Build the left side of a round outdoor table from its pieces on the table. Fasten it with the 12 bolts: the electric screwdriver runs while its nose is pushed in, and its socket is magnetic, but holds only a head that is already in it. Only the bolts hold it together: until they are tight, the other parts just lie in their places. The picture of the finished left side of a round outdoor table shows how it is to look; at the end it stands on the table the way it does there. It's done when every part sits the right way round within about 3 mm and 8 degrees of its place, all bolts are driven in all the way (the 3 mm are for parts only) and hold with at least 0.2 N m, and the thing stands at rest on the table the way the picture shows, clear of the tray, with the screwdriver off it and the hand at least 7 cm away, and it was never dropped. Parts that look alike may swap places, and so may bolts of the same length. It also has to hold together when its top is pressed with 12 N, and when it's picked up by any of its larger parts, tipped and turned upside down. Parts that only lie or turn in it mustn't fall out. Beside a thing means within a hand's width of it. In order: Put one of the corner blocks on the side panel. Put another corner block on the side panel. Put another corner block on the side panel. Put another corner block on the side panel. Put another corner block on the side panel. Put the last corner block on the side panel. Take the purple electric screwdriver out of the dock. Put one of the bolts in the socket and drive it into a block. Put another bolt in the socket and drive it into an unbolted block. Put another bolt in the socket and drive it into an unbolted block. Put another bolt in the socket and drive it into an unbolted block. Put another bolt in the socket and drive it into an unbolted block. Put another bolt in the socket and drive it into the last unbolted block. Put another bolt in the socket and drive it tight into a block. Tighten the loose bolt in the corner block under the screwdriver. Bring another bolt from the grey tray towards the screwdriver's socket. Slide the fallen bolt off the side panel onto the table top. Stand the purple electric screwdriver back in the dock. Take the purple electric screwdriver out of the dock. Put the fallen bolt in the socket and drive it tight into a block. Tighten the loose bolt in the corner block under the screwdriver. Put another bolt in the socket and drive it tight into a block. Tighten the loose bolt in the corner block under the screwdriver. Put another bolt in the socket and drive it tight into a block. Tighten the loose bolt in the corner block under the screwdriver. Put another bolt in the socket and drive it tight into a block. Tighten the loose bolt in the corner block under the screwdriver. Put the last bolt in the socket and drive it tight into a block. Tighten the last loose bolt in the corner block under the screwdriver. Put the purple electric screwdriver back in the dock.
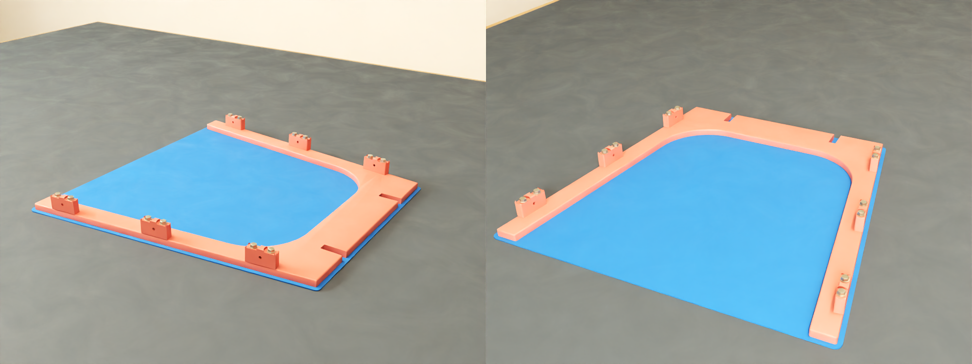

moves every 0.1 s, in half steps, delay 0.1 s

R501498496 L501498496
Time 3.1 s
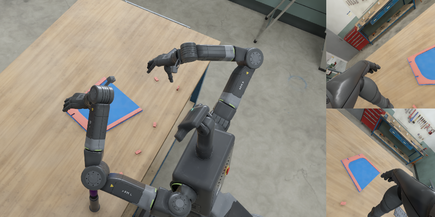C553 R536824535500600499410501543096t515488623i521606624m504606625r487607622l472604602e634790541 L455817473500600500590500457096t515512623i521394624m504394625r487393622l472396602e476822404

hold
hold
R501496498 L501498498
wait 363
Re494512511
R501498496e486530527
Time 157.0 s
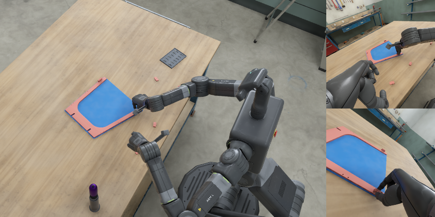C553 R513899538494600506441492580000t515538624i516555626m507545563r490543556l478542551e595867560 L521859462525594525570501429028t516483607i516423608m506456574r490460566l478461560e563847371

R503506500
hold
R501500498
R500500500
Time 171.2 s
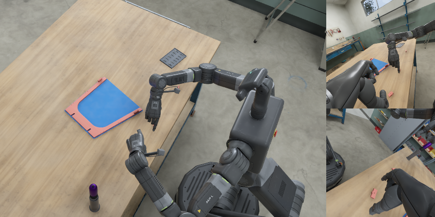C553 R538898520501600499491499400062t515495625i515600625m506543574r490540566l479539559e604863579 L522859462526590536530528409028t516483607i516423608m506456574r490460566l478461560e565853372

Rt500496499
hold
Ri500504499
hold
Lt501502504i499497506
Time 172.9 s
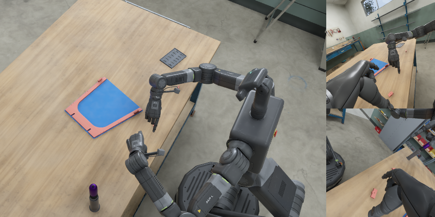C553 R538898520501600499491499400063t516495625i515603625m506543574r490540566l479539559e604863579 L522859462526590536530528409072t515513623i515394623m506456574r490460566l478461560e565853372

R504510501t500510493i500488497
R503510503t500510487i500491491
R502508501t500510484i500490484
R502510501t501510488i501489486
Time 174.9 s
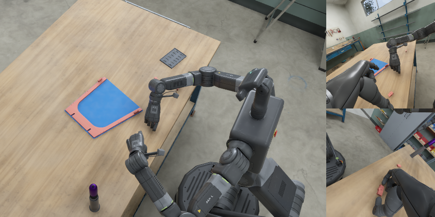C553 R538908521501600499491499400023t516520606i517573607m506543574r490540566l479539559e606868578 L522859462526590536530528409072t515513623i515394623m506456574r490460566l478461560e565853372

R503500500e497494500
R503502500
hold
R502502501
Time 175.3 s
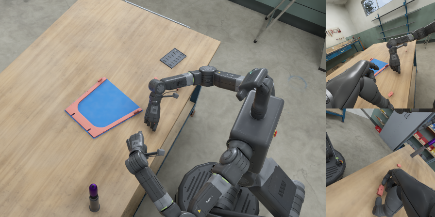C553 R538908520501600499491499400023t516520606i517573607m506543574r490540566l479539559e606867578 L522859462525590536530528409072t515513623i515394623m506456574r490460566l478461560e565853372

R502498501
hold
Ri499501500
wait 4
Rt500501500i500499500
R503498500t501504500i501496500
hold
Rt500501500i500499500
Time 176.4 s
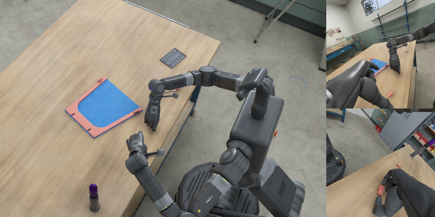C553 R538908520501600499491499400022t516521606i517572607m506543574r490540566l479539559e606867578 L522859462526590536530528409072t515513623i515394623m506456574r490460566l478461560e565853372

Rt500503499i500497499m500500498r500501498l500500499
Rt500505499i500495499m501500497r500500497l500500497
Rt501506499r500500497l501500497
Rt501505499i501496499m500500497r500500497
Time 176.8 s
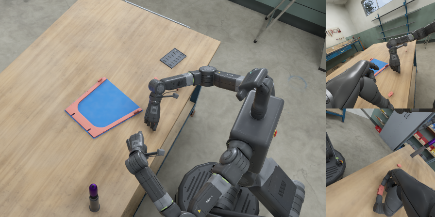C553 R538908520501600499491499400014t517526605i517567607m506543572r490540563l479539557e606867578 L522859462526590536530528409072t515513623i515394623m506456574r490460566l478461560e565853372

Rt500498501i500501501m500500503r500500503l500500503
Rt500500501i500498500m500500503r500500503l500500502
Rt500502499i500496499m500501500r500501500l500501500
Rt501505498i501494498m500500497r500500497l500500497
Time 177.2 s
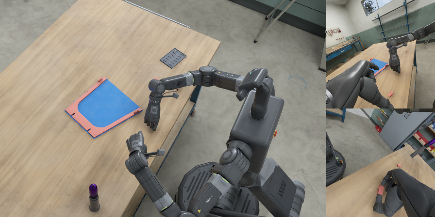C553 R538908520501600499491499400014t517526606i517567607m507543573r490540565l479539559e606867578 L522859462526590536530528409072t515513623i515394623m506456574r490460566l478461560e565853372

Rt500504498
Rt500506498i501494498m500500497r500500497l500500498
Rm500500497r500500497l501501498
Rm500500497l501501498
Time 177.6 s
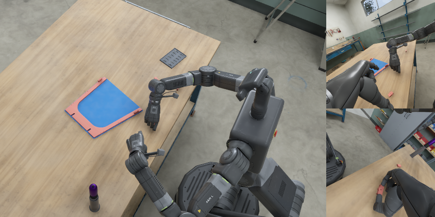C553 R538908520501600499491499400013t517527606i518566607m506544569r490540561l479539555e606867578 L522859462526590536530528409072t515513623i515394623m506456574r490460566l478461560e565853372

Rm500500497r500500497l500501498
R503500500m500500497l500500498
Ri501493498m500500497l500500498
Rm500501497r499501498l500501498
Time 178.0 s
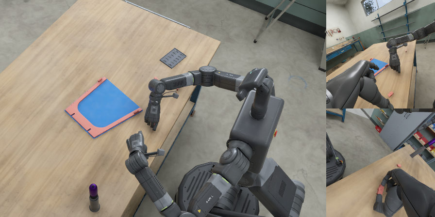C553 R538908520501600499491499400013t517527606i517567607m506544566r490540558l479540553e606867578 L522859462526590536530528409072t515513623i515394623m506456574r490460566l478461560e565853372

hold
hold
Rr500502499
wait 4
R503494500 L503496505t500495501i500511502
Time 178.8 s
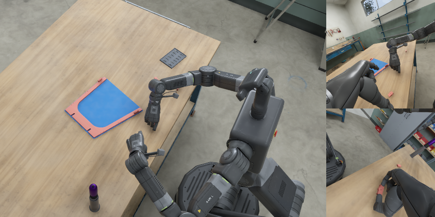C553 R538908520501600499491499400014t517527606i517566607m506545563r490543556l478541551e606867578 L522859462526590536530528409072t515513623i515394623m506456574r490460566l478461560e565853372

R503482503 L507494516502502501500t500489502i500517502
R503462503498502499500 L512490533503504500500t500488501i500517501
R502442504498506496500 L514484553504504498500t500487500i500513500
R502432504493516489500 L519480572507506498500t500489500i500512500
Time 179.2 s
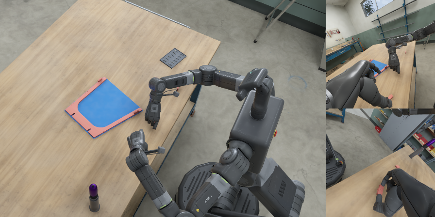C553 R538904520502600499490499401014t517527606i517566608m506545563r490543556l478541551e606866579 L523858466526589537529529409052t515501625i515412625m506456574r490460566l478461560e563854373

R502432510489530478500 L526478591508508496500t500488500i500513500
R504440514483542470500 L532478601510510498500t500487500i500512500
R505446517482548468500 L533476605510510498500t500489500i500512500
R506452515481550466500 L532474603510508498500t500490500i500512500
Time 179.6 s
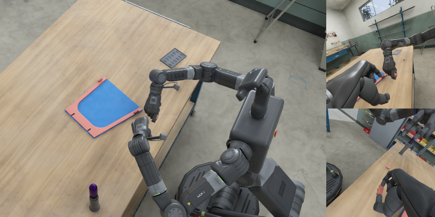C553 R539892522513599491472495404014t517527606i517566608m506545563r490543556l478541551e605862581 L527855482530587540525533409033t515489625i515425625m506456574r490460566l478461560e555860385

R507454513481550466500e515490523 L531474605510508498500t500491500i500505500
R507456513481550466500 L531476605510508498500t500490500i500505500
R509456515481550466500 L531476605510510498500t500489500i500503500
R509456515481550466500 L530478599510508498500t500499499i500505499
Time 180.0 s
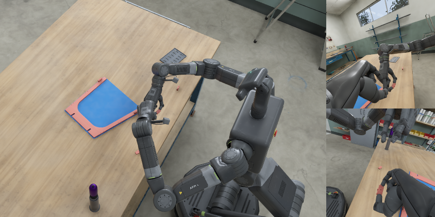C553 R540882524530590469437495423014t517527606i517566608m506545563r490543556l478541551e609860586 L533850505535583543519539410015t515476625i515435626m506457574r490460566l478461560e546863402

R509458515481548466500 L527480587510508498500t500495499i501510498m500500498r500500498l501500498
R509458515481548466500 L523484570507506498500t501491497i502512496m500500497r500500497e486498558
R509458515480548468500 L518486551506504499500m500500497r500500497l501499497
R511458514481550466500 L512490536506502499500i501505498m500500497r500500497l501500497
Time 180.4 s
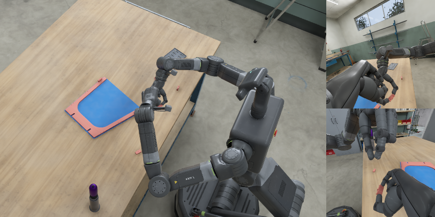C553 R541874526536577447415504448014t517527606i517566608m506545563r490543556l478541551e614860591 L538846521539580545515543411001t516467623i517446623m506456572r490460564l479461558e542864417

R513458513481550466500 L509494523i500501500m500500497r500500497
R513458513482548468500e533484532 L506496512m500500497r500500497l500500498
R513458513481548466500 L505496507t499506503i498489504m500500502r500500504l500500504
R510460513482546468500 Lm500500502r500499504l499499504
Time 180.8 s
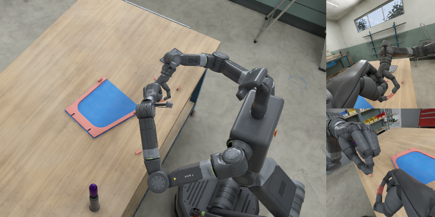C553 R543865529530561427405520477013t517527606i517566608m506545563r490543556l478541551e621858597 L539845526539579547515545412000t516463622i517448622m506456568r490460561l479461555e541864422

R510464510484542472500 L503496500500502500500
R509470508488534477500 Lm500500502r500500502l500500502
R508478506488526483500 Lm500500502
R506484505492518488500 Li500499500m500500502
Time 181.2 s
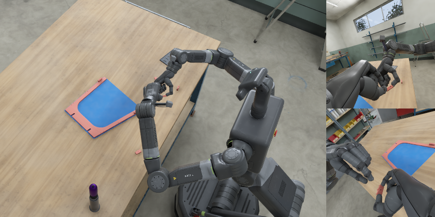C553 R544859530519549415407536500013t517527606i517566608m506545563r490543556l478541551e626855602 L540845526540579546514545412007t515469625i515438626m506456572r490460565l479460560e541864422

R506488502496512492500 Lm500500502
R503490500498506496500t499505498
hold
R501496498498502499500
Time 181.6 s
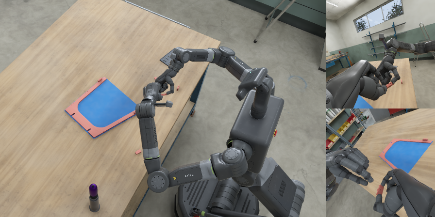C553 R545857531515545412409541506013t517527606i517566608m506545563r490543556l478541551e628853603 L540845526540579546514545412007t515469625i516437626m506456574r490460566l479461560e541864422

hold
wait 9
Rt501505498
hold
hold
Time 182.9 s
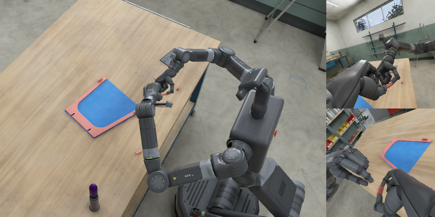C553 R545856531514544412409542506013t516527606i517566608m506545563r490543556l478541551e628853603 L540845526540579546514545412007t515469625i516437626m506456574r490460566l479461560e541864422

hold
L503498500
L506506505503496500500
L512516510504494501500
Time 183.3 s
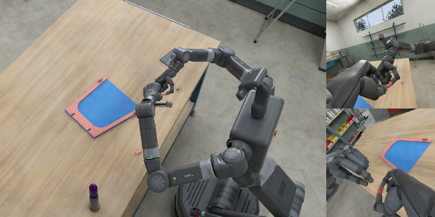C553 R545856531514544412409542506013t517527606i517566608m506545563r490543556l478541551e628853603 L540845526540579547514545412007t515469625i516437626m506456574r490460566l479461560e541864422

L515522510506492502500
L517520511507494501500
L516520513506496499500
L514520514503496500500
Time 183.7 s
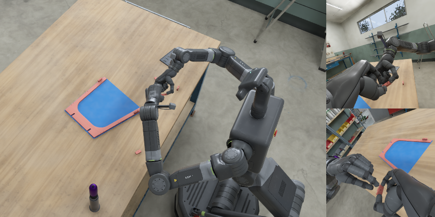C553 R545856531514544412409542506013t517527606i517566608m506545563r490543556l478541551e628853603 L542849528537578551518548414007t515469625i516437626m506456574r490460566l479461560e543868421

L511518512
L509512508
L506506505
hold
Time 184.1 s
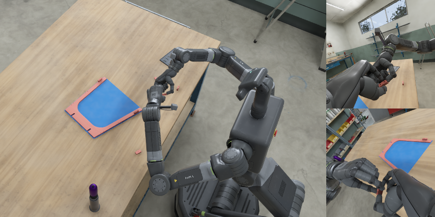C553 R545856531514544412409542506013t517527606i517566608m506545563r490543556l478541551e628853603 L544853531537577552519549415007t515469625i516437626m506456574r490460566l479461560e544870421

L503500500
hold
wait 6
Lt500497500i500503500
Lt500494500i500506500
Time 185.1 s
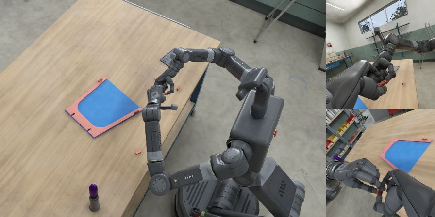C553 R545856531514544412409542506013t517527606i517566608m506545563r490543556l478541551e628853603 L544853531537577552519549415007t515469625i516437626m506456574r490460566l479461560e544871421

hold
Lt500494500i501506500
Lt500495500i501506500
Lt500500499i501506500
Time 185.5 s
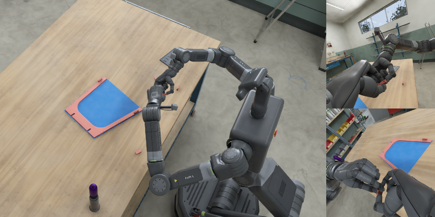C553 R545856531514544412409542506013t517527606i517566608m506545563r490543556l478541551e628853603 L544853531537577552519549415000t515464625i516443626m506456574r490460566l479461560e544871421

Lt500496498i501505498l500500499
Lt501491497i502509496m500500498r500500498l500500498
Lt501485495i501510495m500500497r500500497l500500497
Lm500500497l501500497
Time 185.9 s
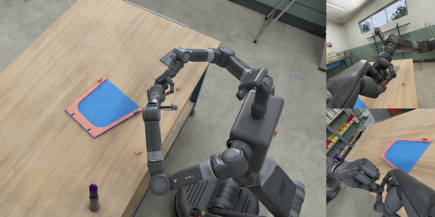C553 R545856531514544412409542506014t517527607i517566608m506545563r490543556l478541551e628853603 L544853531536577553519549415000t515465625i517447626m506456573r490460565l479461559e544871421

Li501509495m500500497r500500497
Rt499506497 Lt502488496m500500497r500500497l501499498
Li502512496m500500497l500500498
Lm500500497r500500497l500500498
